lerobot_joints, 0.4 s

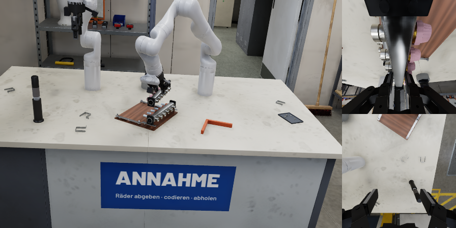R joints -8 2 -6 89 0 89 92, 390 -342 1152, 0 0 -100, 100 0 0, 85. L joints 34 53 -1 62 -6 99 -12, 411 45 912, -53 21 -82, -37 -93 0, 26. Camera 2093 -18 1566, -90 7 -42, 4 100 7
{"right_j1.pos": -7.7, "right_j2.pos": 2.4, "right_j3.pos": -5.6, "right_j4.pos": 88.6, "right_j5.pos": 0.1, "right_j6.pos": 89.1, "right_j7.pos": 92.3, "right_grip.pos": 100, "left_j1.pos": 33.5, "left_j2.pos": 53.4, "left_j3.pos": -1.3, "left_j4.pos": 61.5, "left_j5.pos": -6.3, "left_j6.pos": 99.4, "left_j7.pos": -12.0, "left_grip.pos": 30}

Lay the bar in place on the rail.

{"right_j1.pos": -7.7, "right_j2.pos": 2.4, "right_j3.pos": -5.6, "right_j4.pos": 88.6, "right_j5.pos": 0.0, "right_j6.pos": 89.1, "right_j7.pos": 92.3, "right_grip.pos": 100, "left_j1.pos": 41.9, "left_j2.pos": 60.4, "left_j3.pos": -3.3, "left_j4.pos": 48.8, "left_j5.pos": -6.5, "left_j6.pos": 104.4, "left_j7.pos": -15.2, "left_grip.pos": 0}
